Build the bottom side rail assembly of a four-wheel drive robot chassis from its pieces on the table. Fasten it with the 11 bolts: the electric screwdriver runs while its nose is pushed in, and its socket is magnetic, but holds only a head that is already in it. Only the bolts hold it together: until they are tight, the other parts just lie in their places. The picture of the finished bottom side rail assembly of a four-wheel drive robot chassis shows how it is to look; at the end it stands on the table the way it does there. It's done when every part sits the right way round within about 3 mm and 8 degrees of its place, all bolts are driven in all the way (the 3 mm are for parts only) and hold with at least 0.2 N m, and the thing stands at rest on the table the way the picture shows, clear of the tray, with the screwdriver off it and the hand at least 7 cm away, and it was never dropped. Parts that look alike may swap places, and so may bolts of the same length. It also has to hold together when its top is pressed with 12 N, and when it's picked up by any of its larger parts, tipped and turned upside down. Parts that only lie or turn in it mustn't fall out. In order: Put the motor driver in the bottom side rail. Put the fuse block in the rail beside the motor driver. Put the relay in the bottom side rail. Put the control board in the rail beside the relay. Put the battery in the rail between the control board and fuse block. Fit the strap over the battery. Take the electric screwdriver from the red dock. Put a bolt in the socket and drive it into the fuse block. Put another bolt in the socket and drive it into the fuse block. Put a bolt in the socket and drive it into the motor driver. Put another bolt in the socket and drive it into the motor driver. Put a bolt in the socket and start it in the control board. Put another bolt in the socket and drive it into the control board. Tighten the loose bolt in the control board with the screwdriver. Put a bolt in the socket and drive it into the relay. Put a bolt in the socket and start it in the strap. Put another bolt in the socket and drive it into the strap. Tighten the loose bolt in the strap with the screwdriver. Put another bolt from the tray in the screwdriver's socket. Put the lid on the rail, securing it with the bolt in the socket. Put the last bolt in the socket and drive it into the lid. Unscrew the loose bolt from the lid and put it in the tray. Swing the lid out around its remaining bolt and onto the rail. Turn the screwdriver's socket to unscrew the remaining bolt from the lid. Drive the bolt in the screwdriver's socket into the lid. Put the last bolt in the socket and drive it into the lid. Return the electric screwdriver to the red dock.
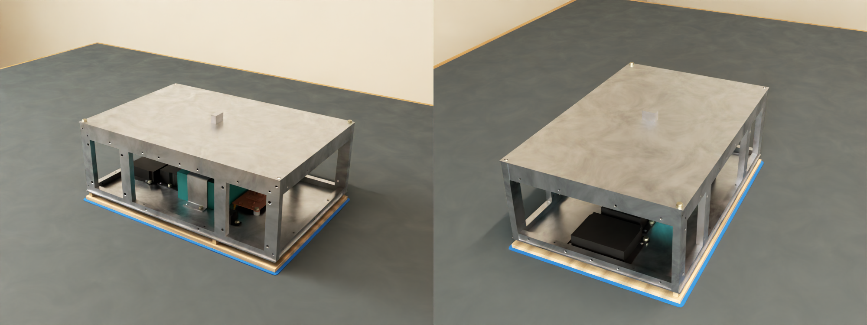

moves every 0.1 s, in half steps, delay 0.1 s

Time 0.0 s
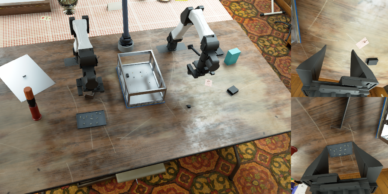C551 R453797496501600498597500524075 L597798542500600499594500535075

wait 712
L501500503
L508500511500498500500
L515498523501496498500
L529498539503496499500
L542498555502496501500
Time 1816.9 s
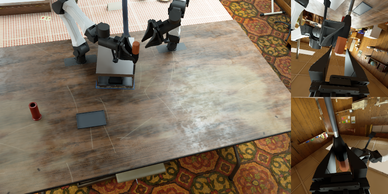C551 R510767527593500463537499593034 L522750534415534461544507410042

hold
hold
hold
hold
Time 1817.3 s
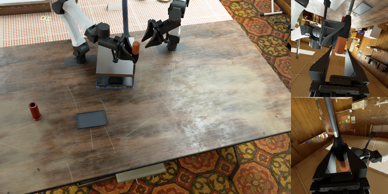C551 R510767527593500463537499593034 L522750534415534461544507410042

hold
hold
hold
hold
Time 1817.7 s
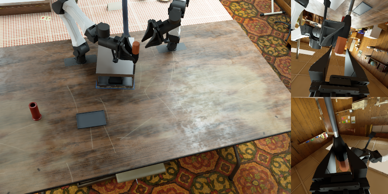C551 R510767527593500463537499593034 L522750534415534461544507410042

hold
hold
hold
hold
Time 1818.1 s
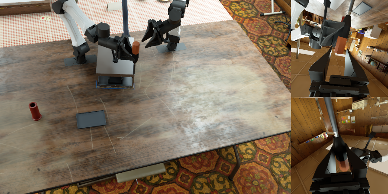C551 R510767527593500463537499593034 L522750534415534461544507410042

hold
hold
hold
hold
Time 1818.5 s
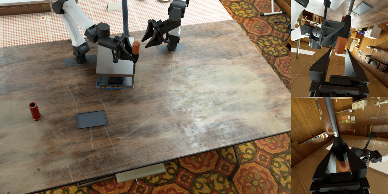C551 R510767527593500463537499593034 L522750534415534461544507410042

hold
hold
hold
hold
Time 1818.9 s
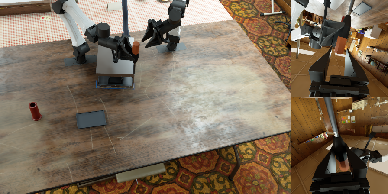C551 R510767527593500463537499593034 L522750534415534461544507410042

hold
hold
hold
hold
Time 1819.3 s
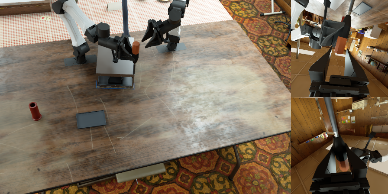C551 R510767527593500463537499593034 L522750534415534461544507410042

hold
hold
hold
hold
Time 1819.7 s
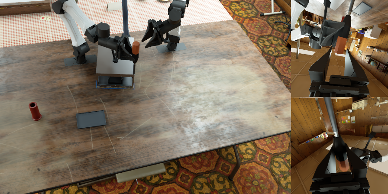C551 R510767527593500463537499593034 L522750534415534461544507410042

hold
hold
hold
hold
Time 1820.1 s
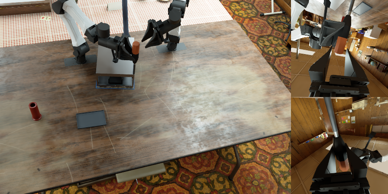C551 R510767527593500463537499593034 L522750534415534461544507410042

hold
hold
hold
hold
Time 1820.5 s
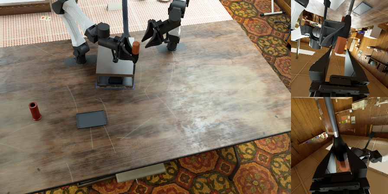C551 R510767527593500463537499593034 L522750534415534461544507410042

hold
hold
hold
L504506502497500501500
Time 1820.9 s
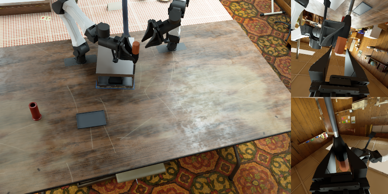C551 R510767527593500463537499593034 L522750534415534461544507410042

L507516504495502502500
L511528510489502504500
L517538515486502506500
L522552518485500512500
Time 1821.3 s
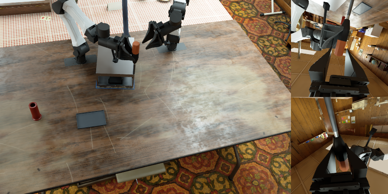C551 R510767527593500463537499593034 L524753535414531460543504410042

L526564520486498515503
L521566517488496519500
L514564512492496521497
L504560504494496521500
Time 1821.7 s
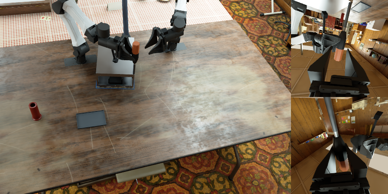C551 R510767527593500463537499593034 L528766538412519456545501411044

L496554498495498522497
L490548493495500522500
L486546488495504520497
L478548482494506517500
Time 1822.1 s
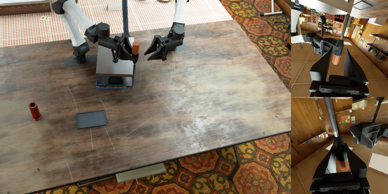C551 R510767527593500463537499593034 L527776537411505455546504411036

L473550478494508513497
L471552478493510510500
L470550480493512505497
L474544485494510504500
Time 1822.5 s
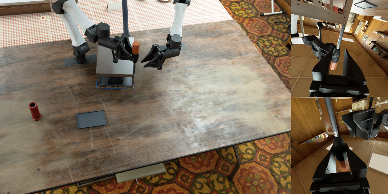C551 R510767527593500463537499593034 L523786532409496459541504409030

L481534488496508500497
L488520492
hold
hold
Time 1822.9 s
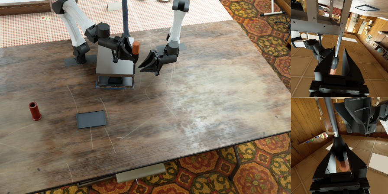C551 R510767527593500463537499593034 L520792530407495463537502407027

hold
hold
hold
hold
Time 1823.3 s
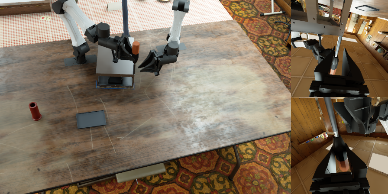C551 R510767527593500463537499593034 L520792530407495463537502407027

hold
hold
hold
hold
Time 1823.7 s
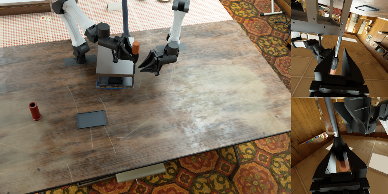C551 R510767527593500463537499593034 L520792530407495463537502407027

hold
hold
hold
hold
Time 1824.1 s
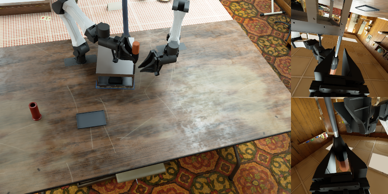C551 R510767527593500463537499593034 L520792530407495463537502407027

hold
hold
hold
hold
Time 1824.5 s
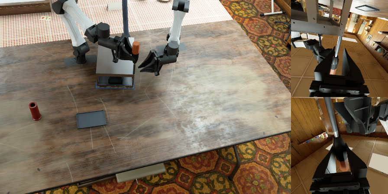C551 R510767527593500463537499593034 L520792530407495463537502407027

hold
hold
hold
hold
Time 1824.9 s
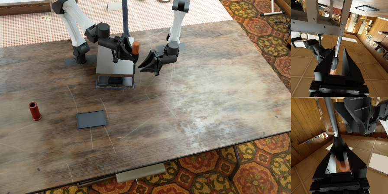C551 R510767527593500463537499593034 L520792530407495463537502407027

hold
hold
hold
hold
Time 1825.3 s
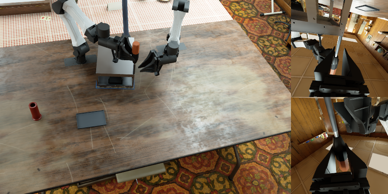C551 R510767527593500463537499593034 L520792530407495463537502407027

hold
hold
hold
hold
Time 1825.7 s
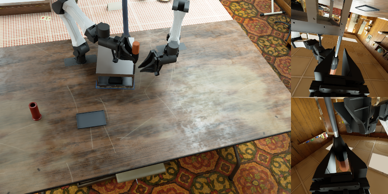C551 R510767527593500463537499593034 L520792530407495463537502407027

hold
hold
hold
hold
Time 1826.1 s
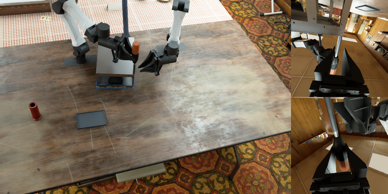C551 R510767527593500463537499593034 L520792530407495463537502407027

hold
hold
hold
hold
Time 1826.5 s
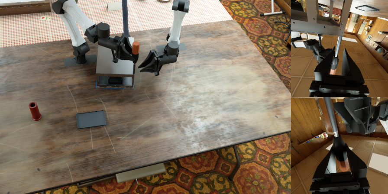C551 R510767527593500463537499593034 L520792530407495463537502407027

hold
hold
hold
hold
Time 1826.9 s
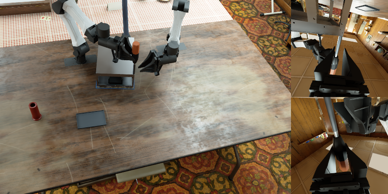C551 R510767527593500463537499593034 L520792530407495463537502407027

hold
hold
hold
hold
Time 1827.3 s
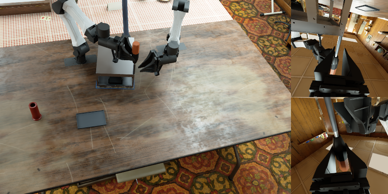C551 R510767527593500463537499593034 L520792530407495463537502407027

hold
hold
hold
hold
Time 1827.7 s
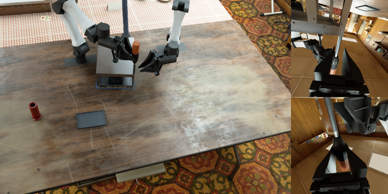C551 R510767527593500463537499593034 L520792530407495463537502407027

hold
hold
hold
hold
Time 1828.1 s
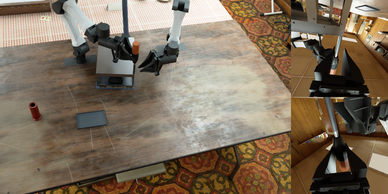C551 R510767527593500463537499593034 L520792530407495463537502407027

hold
hold
hold
hold
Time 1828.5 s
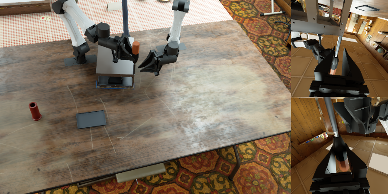C551 R510767527593500463537499593034 L520792530407495463537502407027

hold
hold
hold
hold
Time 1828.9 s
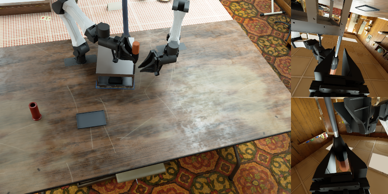C551 R510767527593500463537499593034 L520792530407495463537502407027

hold
hold
L497500501
L494500499
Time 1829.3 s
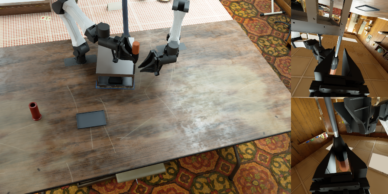C551 R510767527593500463537499593034 L520792530407495463537502407027

L490500497498502499500
L487500495498504499500
L482500495
L479502494
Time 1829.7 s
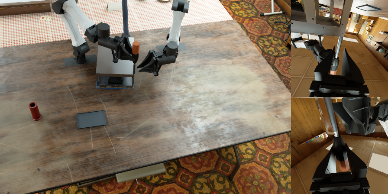C551 R510767527593500463537499593034 L518792529407495464536501407027

L477500493
L477500493
L479500494
L481500493
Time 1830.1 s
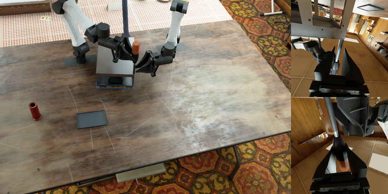C551 R510767527593500463537499593034 L513792528406495465535501406027

L486500493
L489500495
hold
hold
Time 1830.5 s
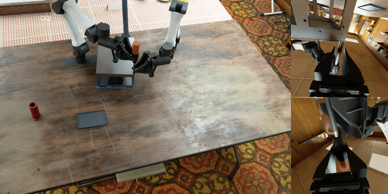C551 R510767527593500463537499593034 L511792527406496465535501406027

hold
hold
hold
hold
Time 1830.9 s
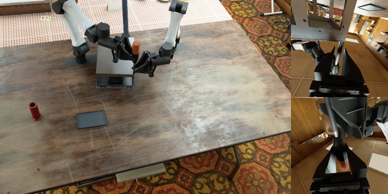C551 R510767527593500463537499593034 L511792527406495465535501406027

hold
hold
hold
hold
